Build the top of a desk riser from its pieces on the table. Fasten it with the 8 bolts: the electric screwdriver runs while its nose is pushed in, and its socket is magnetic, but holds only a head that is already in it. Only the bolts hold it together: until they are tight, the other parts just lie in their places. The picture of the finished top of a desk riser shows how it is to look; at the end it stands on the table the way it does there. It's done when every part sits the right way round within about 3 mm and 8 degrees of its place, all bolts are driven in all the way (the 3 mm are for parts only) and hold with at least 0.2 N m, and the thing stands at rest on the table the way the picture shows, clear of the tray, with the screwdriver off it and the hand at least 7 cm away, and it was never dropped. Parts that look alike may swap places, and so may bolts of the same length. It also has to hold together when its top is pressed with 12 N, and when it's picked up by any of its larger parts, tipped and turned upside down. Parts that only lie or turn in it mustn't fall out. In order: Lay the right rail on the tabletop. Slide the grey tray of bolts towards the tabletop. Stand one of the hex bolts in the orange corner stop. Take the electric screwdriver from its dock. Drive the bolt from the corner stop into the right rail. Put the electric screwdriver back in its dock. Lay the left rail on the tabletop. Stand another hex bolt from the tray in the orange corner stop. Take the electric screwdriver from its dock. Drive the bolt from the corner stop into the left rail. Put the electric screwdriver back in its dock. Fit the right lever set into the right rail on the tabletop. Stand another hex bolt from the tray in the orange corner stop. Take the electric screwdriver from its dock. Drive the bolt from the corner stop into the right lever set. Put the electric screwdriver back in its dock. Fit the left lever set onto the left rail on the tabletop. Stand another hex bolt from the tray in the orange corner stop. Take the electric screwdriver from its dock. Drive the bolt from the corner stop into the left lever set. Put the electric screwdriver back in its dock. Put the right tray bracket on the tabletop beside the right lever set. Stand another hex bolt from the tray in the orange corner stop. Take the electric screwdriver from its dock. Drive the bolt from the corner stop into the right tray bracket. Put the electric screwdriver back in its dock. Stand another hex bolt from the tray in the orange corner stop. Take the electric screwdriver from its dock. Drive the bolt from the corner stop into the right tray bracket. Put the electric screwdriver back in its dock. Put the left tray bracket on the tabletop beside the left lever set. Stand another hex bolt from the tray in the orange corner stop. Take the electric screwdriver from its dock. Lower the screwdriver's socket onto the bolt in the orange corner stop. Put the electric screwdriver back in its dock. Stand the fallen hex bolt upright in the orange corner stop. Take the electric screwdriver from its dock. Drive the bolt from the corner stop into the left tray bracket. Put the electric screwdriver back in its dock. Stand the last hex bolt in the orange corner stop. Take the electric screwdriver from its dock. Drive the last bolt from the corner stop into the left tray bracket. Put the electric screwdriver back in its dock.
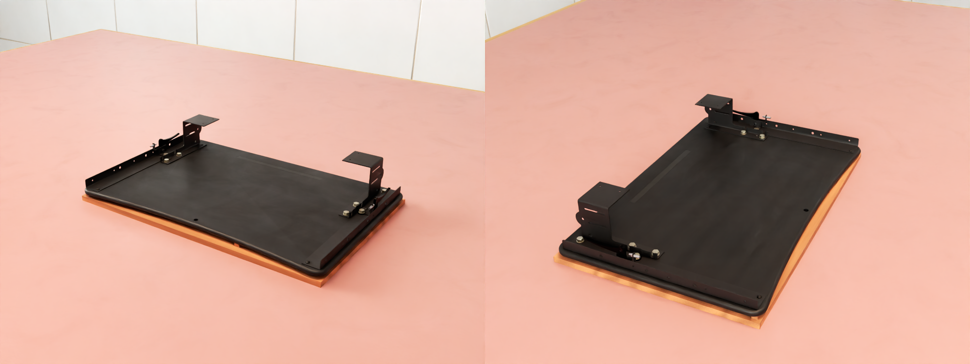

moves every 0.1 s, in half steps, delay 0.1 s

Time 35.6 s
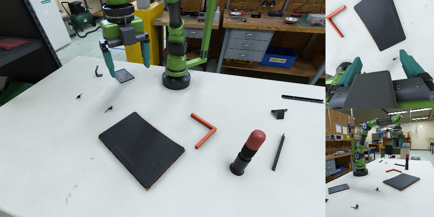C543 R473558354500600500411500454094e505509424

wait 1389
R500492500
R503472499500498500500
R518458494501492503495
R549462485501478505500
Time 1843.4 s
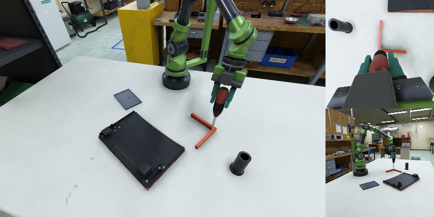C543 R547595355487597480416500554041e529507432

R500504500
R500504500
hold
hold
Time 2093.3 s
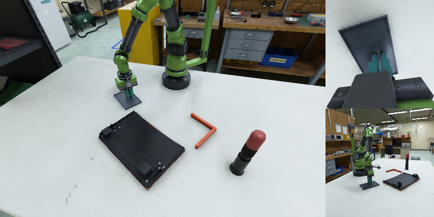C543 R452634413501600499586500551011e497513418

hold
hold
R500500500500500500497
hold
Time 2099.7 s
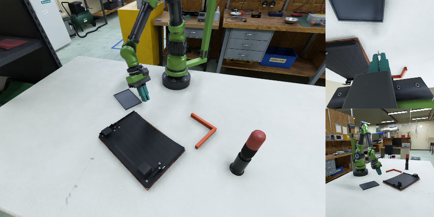C543 R478619390529590468565506576006e505506432

R591490438478470468500
R590490440481470465500
R591492443484470465500
R593496444487470464500
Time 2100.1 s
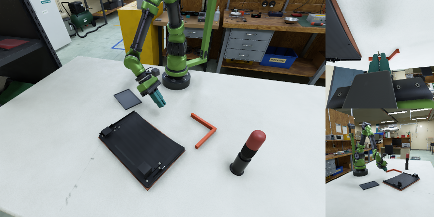C543 R498617377556574464547507588006e502510423

R592502448490470463500
R591506450492470463500
R592506453494470464500
R590506456497470466500
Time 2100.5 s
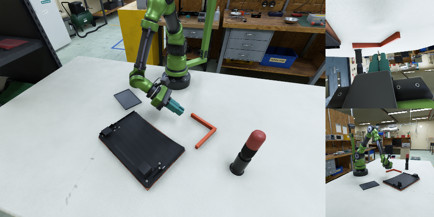C543 R519617366581553475527504596006e498518409

R579506462498474468500
R566508468499478471500
R547512480500484481500
R528516489500492488500
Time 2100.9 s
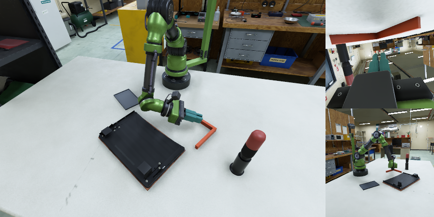C543 R536618357595531492508501600006e496531395

R512512496
R503506499
R500502500
hold
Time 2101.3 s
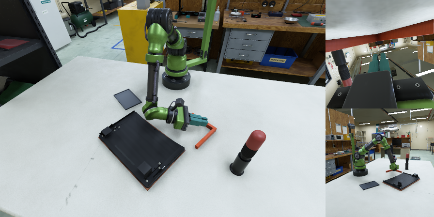C543 R540620356596526496504501600006e495535392

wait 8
R514506499500498500500
R533512499
R539516501
R537516501
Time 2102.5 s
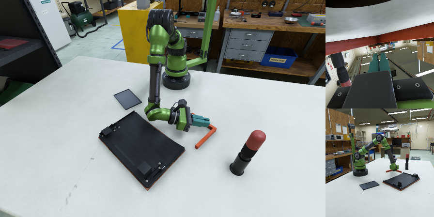C543 R543621356596526497503501600006e497536391

R523518500
R510520499
R503516499
R500510500
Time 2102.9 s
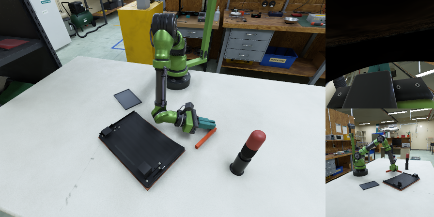C543 R549626356596526497503501600006e499539388

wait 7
R500500500
hold
R503500499
R506500501
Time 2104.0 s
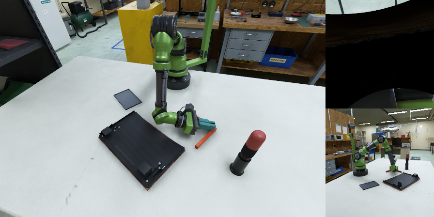C543 R549626356596526497503501600006e499540388

R506500501
R505500499
R505500499
hold
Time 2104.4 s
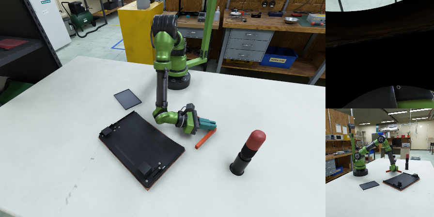C543 R550626356596527497503501600006e500539388

R504502500500500500500
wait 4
R504502500500500500508
hold
hold
R504502500
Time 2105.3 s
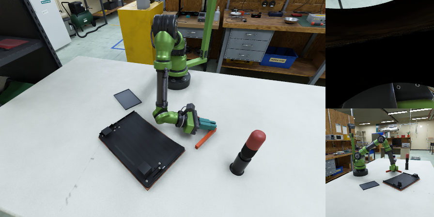C543 R550626356596527496504500600011e500539388

R500498500
R497492501
R493484500500500500504
R479482499
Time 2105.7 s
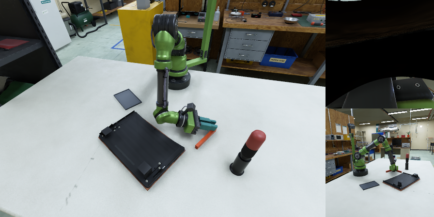C543 R550626356596527497503500600014e500539388

R467484501500500500503
R461484502
R464486502
R472490499
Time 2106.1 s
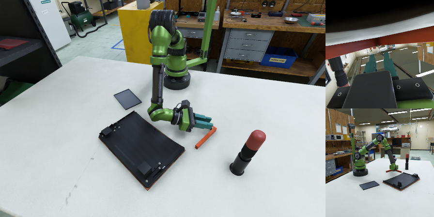C543 R544622356596527496504500600021e497536391

R483492501
hold
R497500501500500500505
hold
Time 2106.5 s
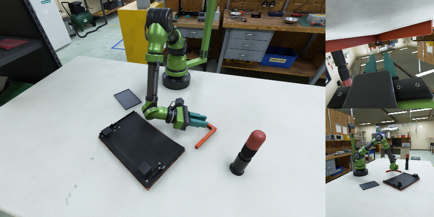C543 R539620356596527496504500600021e495535392

hold
hold
R500500500500500500497
hold
hold
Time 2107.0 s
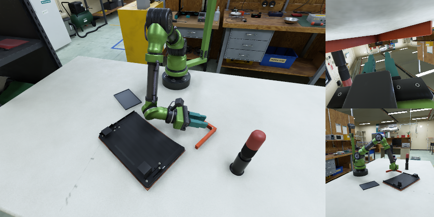C543 R539620356596527496504500600026e495535392

hold
hold
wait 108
R502494497497498501505
R505476491491496506500
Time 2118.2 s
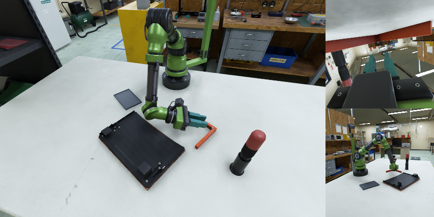C543 R539620356596527497503501600023e495535392

R508454484482494515507
R513438471471488525500
R519428460461482533514
R520424459455480536500
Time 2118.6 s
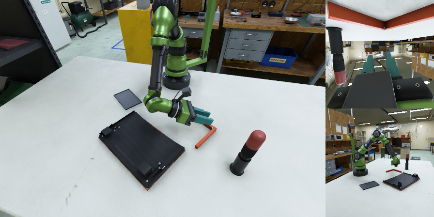C543 R542609351592540498494518598037e501527397

R520426459455480536508
R519434458457478537500
R519440458458474538507
R520448459460472539500
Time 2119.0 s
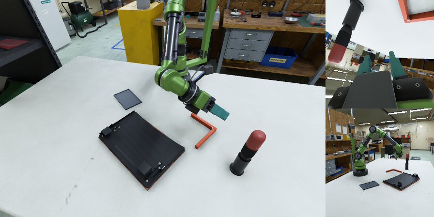C543 R546594342578563495470545584052e510516409

R520454459463470538506
R520460459464468539500
R520464459467466539508
R519468458469464540500
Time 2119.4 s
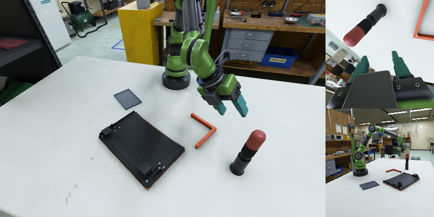C543 R551584333557581490437551559065e517513413

R517472457472464539504
R518478455475462541500
R518486455477460542500
R519492458480460541500
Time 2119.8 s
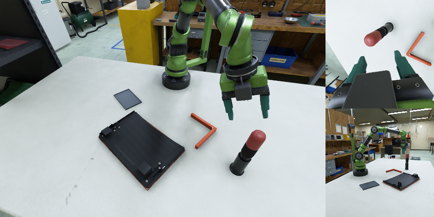C543 R555578323533593486410536526070e523516409

R519494460482460541500
R518498462483462539500
R515504464486466534500
R509514477491478523500
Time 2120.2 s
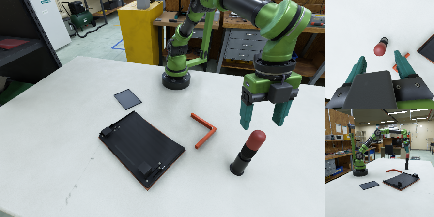C543 R559577314509597479401508494070e532523402

R505520489495490511500
R500514496
hold
R500500500500500500500
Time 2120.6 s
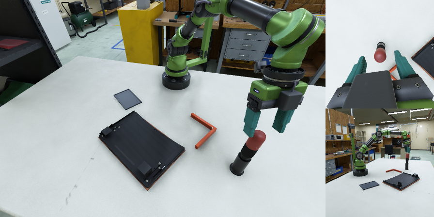C543 R559580312503597477401500487070e535526400

hold
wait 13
R500512500500500500491
R502532501
R502550501500500500485
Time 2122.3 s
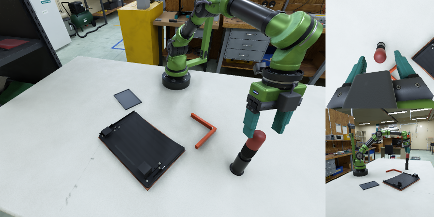C543 R559582312503597477401500487070e535526400

R503560499
R500560500498500499482
R500552500
R500538500500500500497
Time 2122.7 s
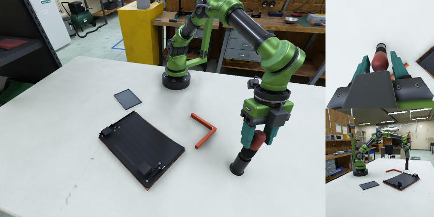C543 R560595312503597476401500487052e535527399

R500528500
R500516500500500500496
hold
R500500500500500500460
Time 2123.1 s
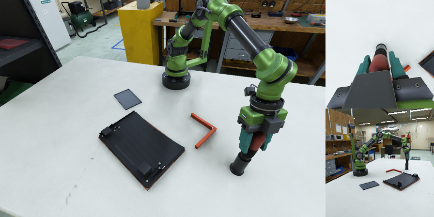C543 R560600312503597477401500487045e536528398

R500500500500500500460
R500500500500500500490
R500500500500500500490
R500496500500500500490
R500492500
R500480500
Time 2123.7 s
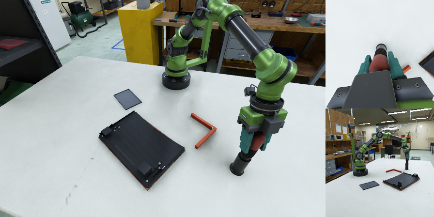C543 R560600312503597477401500487041e536528398

R500462500
R500444500
R500432500
R500430500
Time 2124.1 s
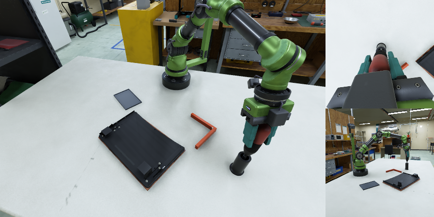C543 R560591312503597477401500487041e535527399

R500436500
R500446500
R500460500
R500476500
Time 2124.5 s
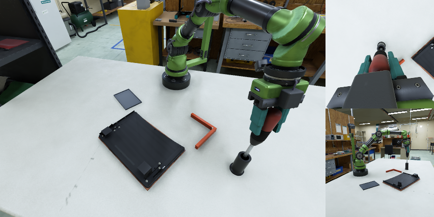C543 R560578312503597477401500487041e535526400

R500490500
hold
R500498500
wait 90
R496490514500504500500
R492484533500510500500
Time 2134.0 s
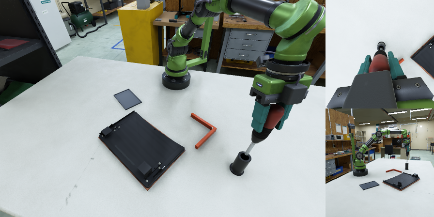C543 R560577312503597477401500487041e535526400

R486488557500516500500
R479502581502522501500
R474512592502526501500
R473518594500528500500
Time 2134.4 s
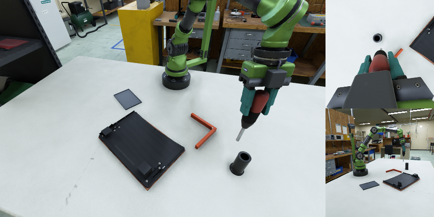C543 R556576326500597476400500501041e533516412

R473524591500528500500
R473526587502526501500
R475526576502522501500
R479524565500518500500
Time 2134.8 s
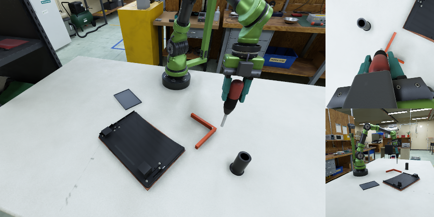C543 R550581346495597476402500521041e528507429

R484524546500514500500
R491524527
R497516512503502499500
hold
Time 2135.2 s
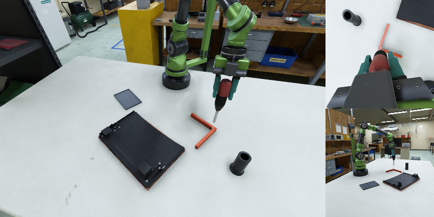C543 R547587355493597477404500529041e524505436

R500498500
hold
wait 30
R500502500
R501518498499502502500
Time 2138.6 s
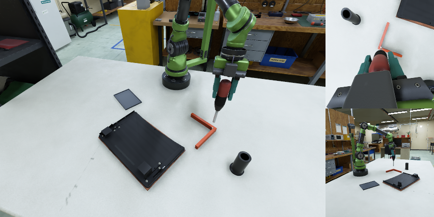C543 R547587355493597478404500529041e524505436

R501532498
R502532501498500499500
R502524501
R500512500500500500500
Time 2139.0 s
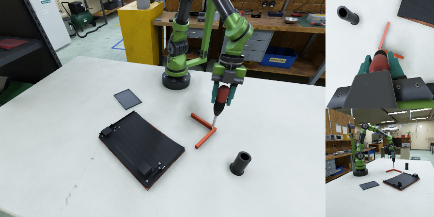C543 R547594355493597477405500530041e526506434

R500502500
hold
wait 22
R501498503
R501500503
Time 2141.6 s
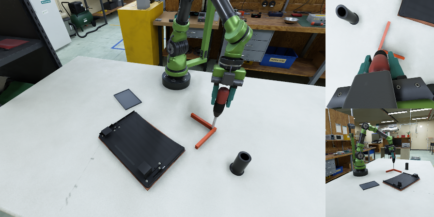C543 R547595354493597477405500530041e526506433

R500502500
R500504500
R500504500
hold
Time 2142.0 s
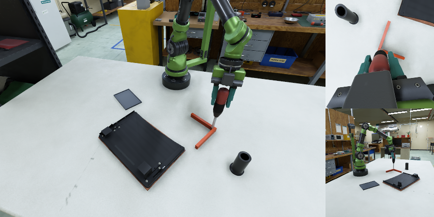C543 R547596355493597477405500530041e526506433

R500500500
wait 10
R503502499
R504504500500492500500
R504504500500480500500
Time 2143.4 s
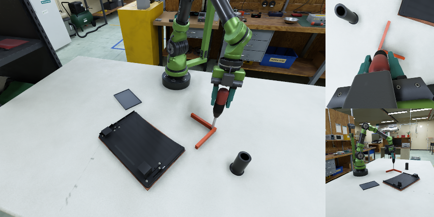C543 R548596355493597477405500530041e526506433

R502502501500472500500
R502502501499470497500
R502504501501470498500
R503502499500468500500
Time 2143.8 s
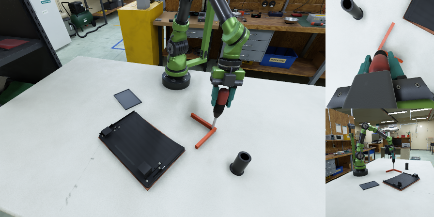C543 R548596355497597476401500512041e525506434

R503502499500468500500
R502502501501470498500
R502502501499470497500
R502502501498470499500
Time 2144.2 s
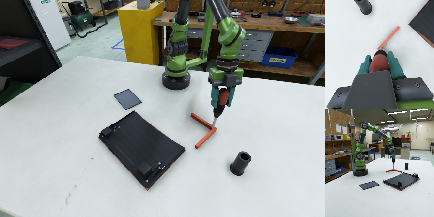C543 R548596355502597476401500489041e524505434

R503502499500468500500
R503504499500468500500
R502504501500478500500
R502502501
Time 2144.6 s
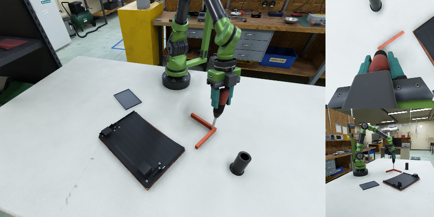C543 R548596355508597477406499466041e523505434

R500502500499498497500
hold
hold
hold
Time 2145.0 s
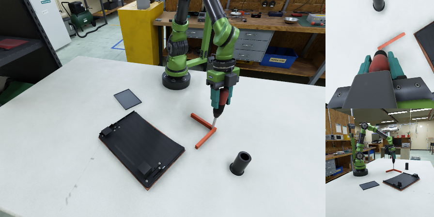C543 R548596355509597477408500462041e523505434

hold
R502502501500504500500
R502502501500516500500
R500502500500528500500
R500504500501530498500
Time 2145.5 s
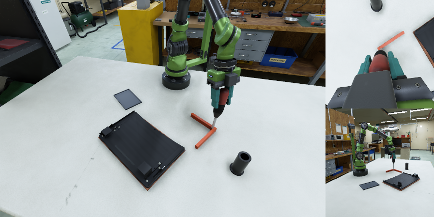C543 R548596355507597477405499469041e523505434

R500504500501530498500
R500502500501532498500
R500502500500532500500
R500502500498532499500
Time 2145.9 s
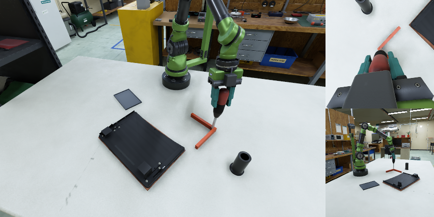C543 R548596355501597476400499492041e524505434

R500502500499532497500
R500502500501530498500
R500500500500530500500
R500500500499532497500
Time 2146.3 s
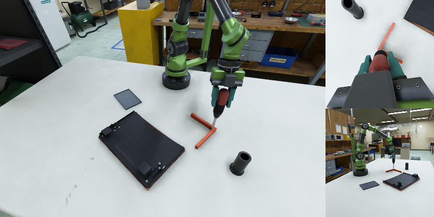C543 R548597355495597476401499515041e525506434

R500500500499526497500
hold
hold
hold
